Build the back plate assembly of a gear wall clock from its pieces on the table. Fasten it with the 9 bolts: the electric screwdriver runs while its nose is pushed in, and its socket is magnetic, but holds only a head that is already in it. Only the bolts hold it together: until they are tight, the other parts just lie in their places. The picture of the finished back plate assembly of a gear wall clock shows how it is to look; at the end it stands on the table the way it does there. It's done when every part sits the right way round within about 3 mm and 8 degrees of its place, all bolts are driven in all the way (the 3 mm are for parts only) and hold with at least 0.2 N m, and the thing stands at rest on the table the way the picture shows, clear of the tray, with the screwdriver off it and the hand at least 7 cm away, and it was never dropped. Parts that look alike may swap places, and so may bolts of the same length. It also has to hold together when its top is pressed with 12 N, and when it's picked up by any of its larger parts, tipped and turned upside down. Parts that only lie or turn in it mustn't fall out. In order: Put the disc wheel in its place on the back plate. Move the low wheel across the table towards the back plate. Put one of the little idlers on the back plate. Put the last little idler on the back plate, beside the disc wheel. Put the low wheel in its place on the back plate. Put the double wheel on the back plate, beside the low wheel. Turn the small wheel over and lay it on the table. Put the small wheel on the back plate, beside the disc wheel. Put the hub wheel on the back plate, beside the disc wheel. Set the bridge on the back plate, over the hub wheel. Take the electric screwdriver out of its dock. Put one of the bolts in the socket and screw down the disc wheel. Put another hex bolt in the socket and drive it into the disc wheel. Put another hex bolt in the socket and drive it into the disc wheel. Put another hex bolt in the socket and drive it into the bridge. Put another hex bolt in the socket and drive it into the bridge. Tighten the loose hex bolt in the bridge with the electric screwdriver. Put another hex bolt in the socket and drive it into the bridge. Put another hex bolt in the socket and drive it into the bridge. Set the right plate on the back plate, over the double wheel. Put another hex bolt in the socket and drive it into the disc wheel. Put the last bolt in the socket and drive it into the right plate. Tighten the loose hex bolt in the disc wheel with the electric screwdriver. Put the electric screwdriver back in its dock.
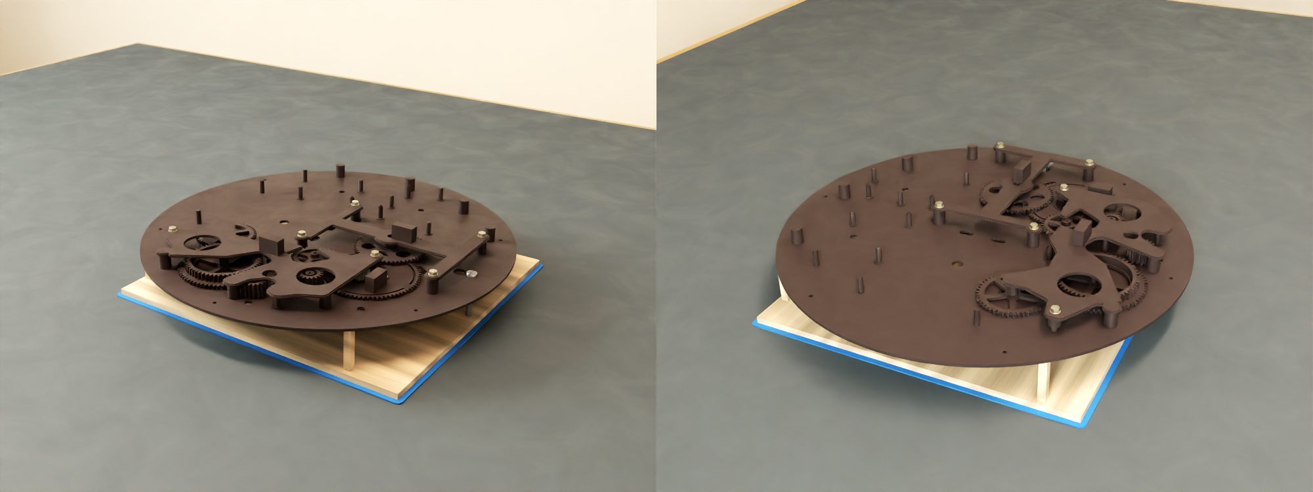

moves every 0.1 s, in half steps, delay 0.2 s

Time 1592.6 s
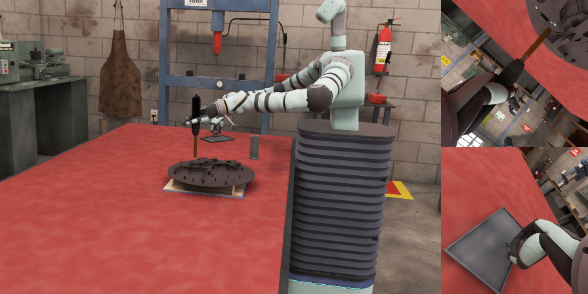C514 R501614784500600501421501439000t515535590i516542591m506537553e586558824 L478564612437516424572476436000t520442597i516439605m504467602e585536595

Rt500494501i497507501m500499507 Lt501485488
Rm500501505
Lm500502499
Lt501486489
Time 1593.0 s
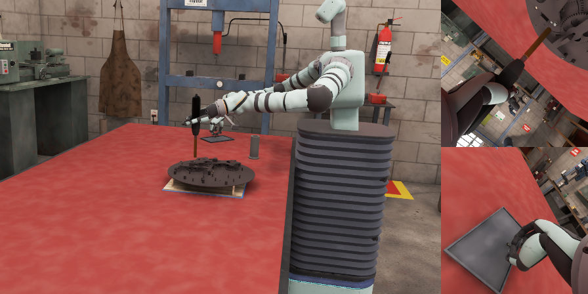C514 R501614784500600501421501439000t515530590i516549591m505536561e586558824 L478564612437516424572476436000t520442597i516439605m504467603e585536595

R502494502
R500484502
R497478507
R496482511498500500500
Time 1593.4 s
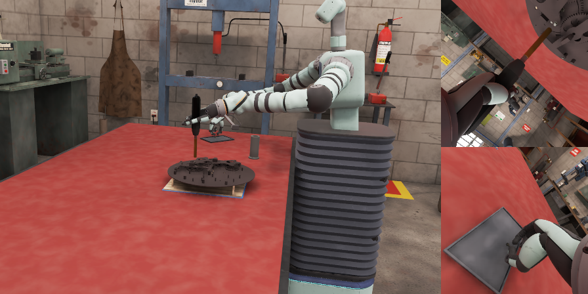C514 R501613784500600501421500439001t515529590i515550592m505537562e586558824 L478564612437516424572476436000t520441596i516438605m504467603e585536595

R496488513 Lt501486490
hold
hold
Lt502485489
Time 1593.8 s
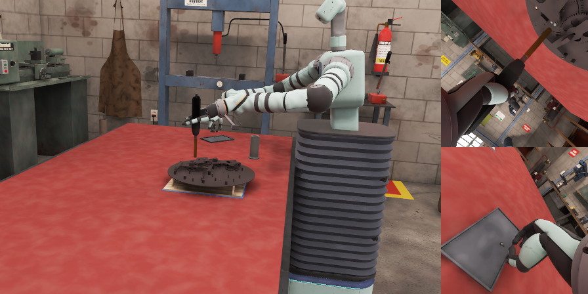C514 R500611786500600500421500439001t515529590i515550592m505537562e585557825 L478564612437516424572476436000t520442597i516439605m504467603e585536595

hold
hold
hold
hold
Li501513497
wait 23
Lt501485488
Li499513497
hold
Lt501486489
Lt501486490
hold
hold
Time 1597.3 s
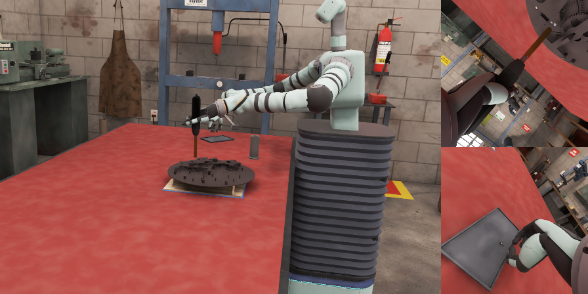C514 R500611786500600500421500439001t515529590i515550592m505537562e585557825 L478564612437516424572476436000t520441596i517439605m504467603e585536595

hold
Lt502485488
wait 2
Lt501486490
hold
R504496501500504502500t500497500i500503500
R511496494500512502500 Lt501485489
R515496490500524500500t500497500
R511496492500538498500
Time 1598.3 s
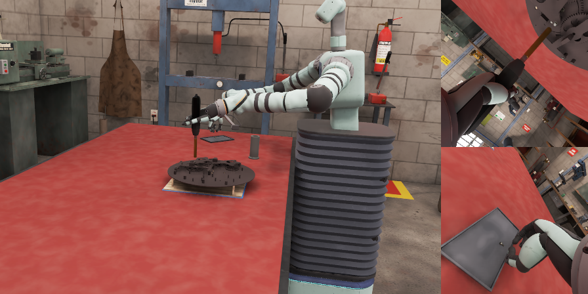C514 R500611785499600500418500443004t515528590i515552592m505537562e587557826 L478564612437516424572476436000t520442597i516439605m504467603e585536595

R508498497500548500500
R504498497500552500500
R502496498500554500500
R502498500500554502500 Lt502485488
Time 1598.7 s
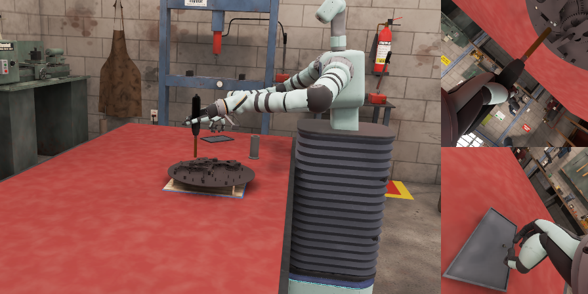C514 R502611784500600500404500473006t515526590i515553592m505537562e589560825 L478564612437516424573476436000t520442597i516439605m504467603e585536595

R502500500500554502500
R502498500500554500500
R504498499500554500500e490518465 Lt501486490
R504498499502554500500
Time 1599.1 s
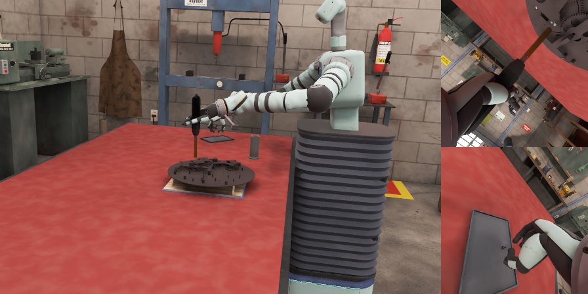C514 R501611783500600500401500514006t515526590i515553592m505537562e589565819 L478564612437516424573476436000t520441596i516438605m504467603e585536595

R504498499502552500500
R506498499500552500500 Lt502485489
R506498499500554500500
R504498499502554500500
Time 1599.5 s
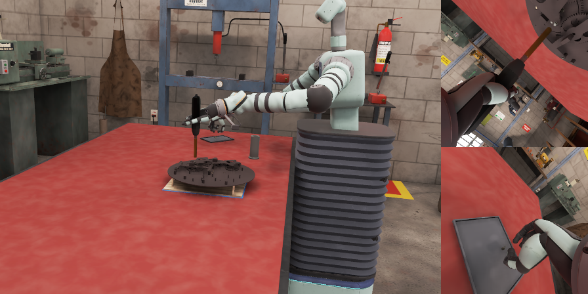C514 R502611783499600500415500552006t515526590i515553592m505537562e587570810 L478564612437516424573476436000t520442597i516439605m504467603e585536595

R504498499502554500500
R506498499502554498500
R504500499500552498500e476496441
R504500499500552500500
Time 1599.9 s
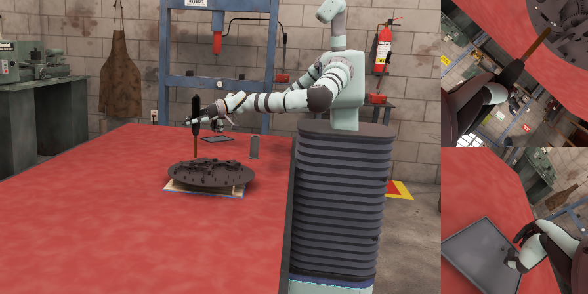C514 R502611783500600500443500582006t515526590i515553592m505537562e584573797 L478564612437516424573476436000t520442597i516439605m504467603e585536595

R504498499502554500500
R504498499502554500500
R504498497500552500500
R506500497500552500500
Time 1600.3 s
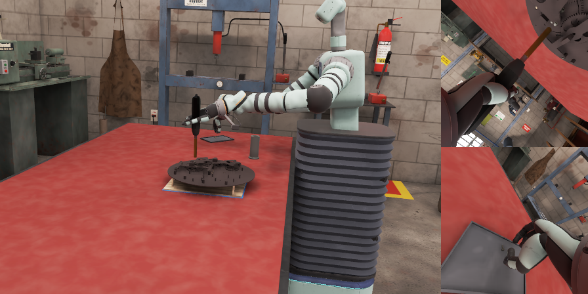C514 R502611783500600501481499598006t515526590i515553592m505537562e578570784 L478564612437516424573476436000t520442597i516439605m504467603e585536595

R506500499500550500500
R506502499500544500500
R506504499500532500500
R506500499500516500500
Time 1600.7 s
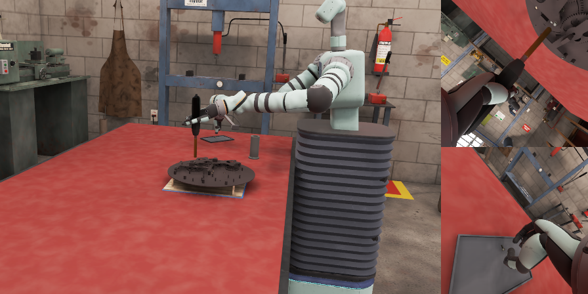C514 R503612782500600500519500598006t515526590i515553592m505537562e572562775 L478564612437516424573476436000t520442597i516439605m504467603e585536595

hold
hold
hold
hold
hold
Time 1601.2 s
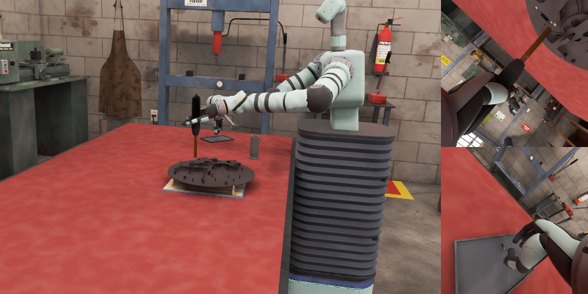C514 R503613782500600500525500597006t515526590i515553592m505537562e570560773 L478564612437516424572476436000t520442597i516439605m504467603e585536595

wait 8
Lt501485488
hold
hold
Lt501486489
Lt501486490
hold
hold
hold
Lt502485489
hold
hold
hold
hold
hold
R502500502
R496506501500498500500
R492508501500496500500
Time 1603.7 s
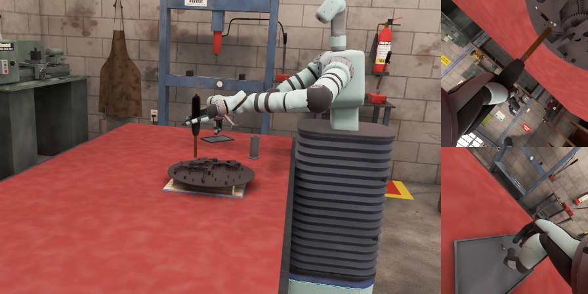C514 R503613782500600500525500597006t515526590i515553592m505537562e570559773 L478564612437516424572476436000t520442597i516439605m504467603e585536595

R492510501
R496512503500498500500
R503510504
R507506503
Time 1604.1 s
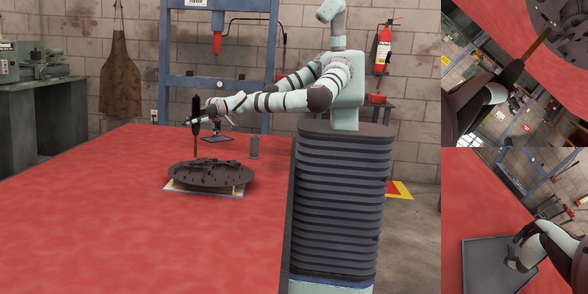C514 R500616782501600501524499597006t515526590i515553592m505537562e566552772 L478564612437516424573476436000t520442597i516439605m504467603e585536595

hold
R506498501
Rt500503500i500498500
Ri500498499
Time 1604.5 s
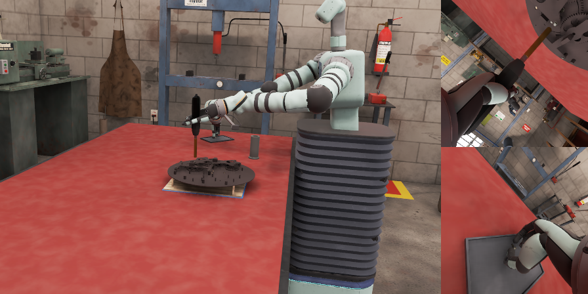C514 R500618782501600501523499597006t515526590i515553592m505537562e565550771 L478564612437516424572476436000t520442597i516439605m504467603e585536595

R504496501t500505499i500496499m500500498
Rt501506498i501495498m500500497
Rt501505498 Lt501485488
Rt501504498i501496498m500500497
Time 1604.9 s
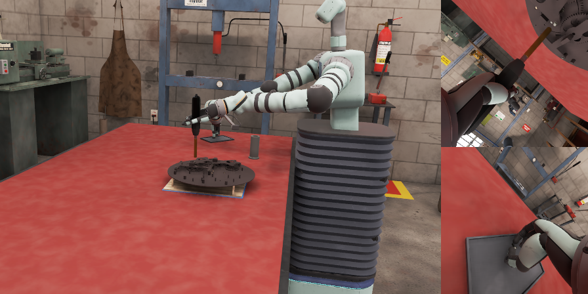C514 R500618782500600501523499597001t515530590i515550591m505537561e564549770 L478564612437516424573476436000t520442597i516439605m504467603e585536595

Rt500501500i500498500
Rt500502500i500498500m500500497 Lt501486489
Lt501486490
R507496503t500504498i500497499m500500497
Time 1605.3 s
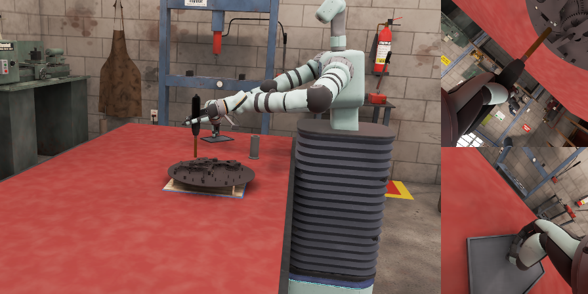C514 R500618782501600501523499597000t515533589i516546589m505537558e564549770 L478564612437516424572476436000t520441596i516438605m504467603e585536595

Rt500504499i500497499
Rm500500498
Ri500496499m500501498 Lt502485489
Ri501496498
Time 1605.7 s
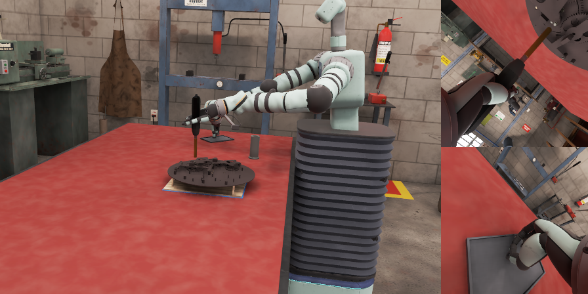C514 R500618782501600501523499597000t515534589i516546590m505537555e564549770 L478564612437516424572476436000t520442597i516439605m504467603e585536595

Rt500504498i501495498
hold
hold
hold
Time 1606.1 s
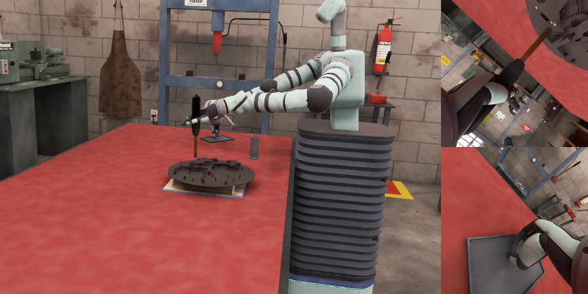C514 R500618782501600501523499597000t515535589i516546591m505538553e564549770 L478564612437516424572476436000t520442597i516439605m504467603e585536595

hold
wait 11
R506492501498496500500
R506480501498488500500e524552533
R508472497500476500500
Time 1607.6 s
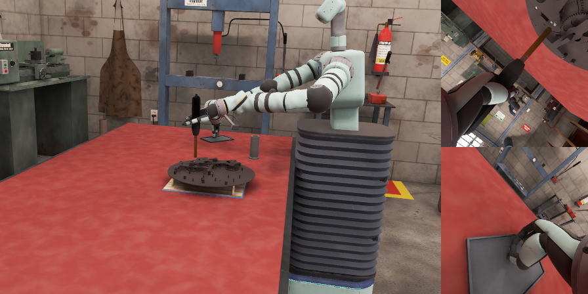C514 R500618782501600500522500598000t515534590i516545591m505538553e565551771 L478564612437516424572476436000t520442597i516439605m504467603e585536595

R514476486500456500500
R517484477500442500500
R517490469500438500500t501504498e541550540
R517496467500436500500
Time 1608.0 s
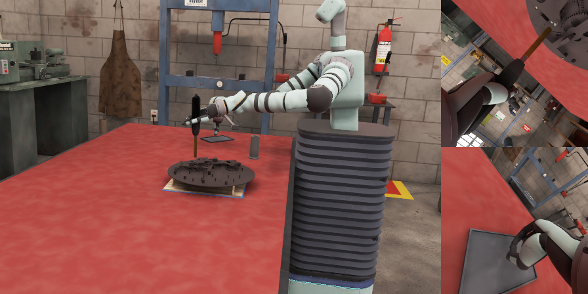C514 R501613779500600500492500600000t515534590i516545591m505538553e575566779 L478564612437516424572476436000t520442597i516439605m504467603e585536595

R517498467500436500500 Lt502485488
R519498467498436500500
R521500466498436500500
R521500468500436498500e515500556 Lt501486489
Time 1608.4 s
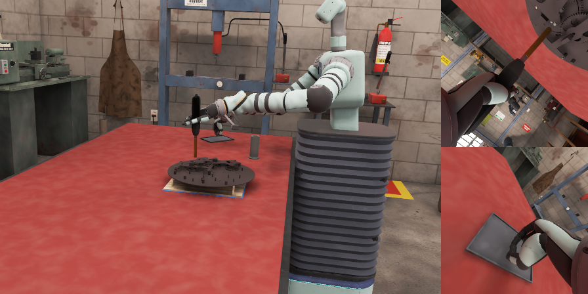C514 R505613771500600501446499584000t515534590i516545591m505538553e583574789 L478564612437516424572476436000t520441596i516439605m504467603e585536595

R519498469500436498500 Lt501486490
R517496469498436500500
R515496467498436500500t501505498i501495497
R513496468498436498500e495476547
